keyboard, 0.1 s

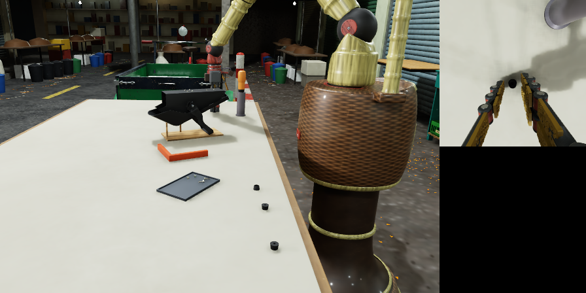R -23 374 1747, 0 100 -1, 14 -1 -99, 31. Base. Camera 400, 0 31 95, 100 -1 0

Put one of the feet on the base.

> f1 x5
